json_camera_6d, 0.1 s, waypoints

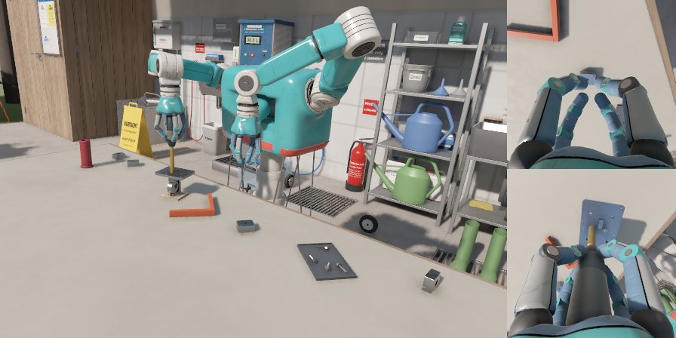R -257 -100 1117, -5 95 31, 86 -11 50, 24, tips 0 -17 122, 17 0 121, 0 20 122, -20 0 122. L -24 -26 1009, -6 95 31, 46 -25 85, 16, tips 0 15 123, 15 0 123, 0 -15 123, -15 0 123. Base. Camera 470, 6 -95 -31
{"right": {"position": [-0.257, -0.100, 1.117], "rotation": [-0.512, -0.291, 0.809, 0.858, -0.114, 0.502], "gripper": 0.024, "thumb": [0.000, -0.017, 0.122], "index": [0.017, 0.000, 0.121], "middle": [0.000, 0.020, 0.122], "ring": [-0.020, 0.000, 0.122]}, "left": {"position": [-0.024, -0.026, 1.009], "rotation": [-0.887, -0.197, 0.418, 0.458, -0.252, 0.853], "gripper": 0.016, "thumb": [0.000, 0.015, 0.123], "index": [0.015, 0.000, 0.123], "middle": [0.000, -0.015, 0.123], "ring": [-0.015, 0.000, 0.123]}, "base": [0.000, 0.000, 0.000]}

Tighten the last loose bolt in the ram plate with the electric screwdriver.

{"right": {"position": [-0.258, -0.086, 1.122], "rotation": [-0.512, -0.298, 0.806, 0.858, -0.119, 0.500], "gripper": 0.010, "thumb": [0.000, 0.014, 0.097], "index": [-0.023, 0.000, 0.085], "middle": [-0.002, -0.021, 0.086], "ring": [0.022, 0.000, 0.084]}, "left": {"position": [-0.025, -0.024, 1.008], "rotation": [-0.887, -0.197, 0.418, 0.458, -0.253, 0.852], "gripper": 0.016, "thumb": [0.000, 0.014, 0.123], "index": [0.015, 0.000, 0.123], "middle": [0.000, -0.015, 0.123], "ring": [-0.015, 0.000, 0.123]}, "base": [0.000, 0.000, -0.001]}
